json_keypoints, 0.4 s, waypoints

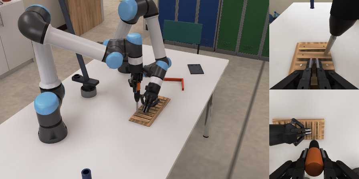R 389 -80 196, 3 0 -100, -2 -100 0, 32. L 427 -39 40, -2 -77 -64, -100 2 0, 8. Camera 1014 -1300 1013, -40 76 -52, 89 45 -2
{"right": {"points": [386.0, -80.4, 316.2, 390.0, -54.1, 196.3, 389.0, -106.5, 196.2]}, "left": {"points": [429.2, 53.5, 116.4, 413.4, -38.5, 39.7, 441.4, -39.1, 39.8]}}

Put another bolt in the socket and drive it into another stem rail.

{"right": {"points": [385.9, -80.3, 313.6, 389.8, -63.0, 193.6, 389.1, -97.6, 193.6]}, "left": {"points": [429.2, 52.3, 110.8, 412.8, -38.7, 33.0, 441.8, -39.2, 32.9]}}
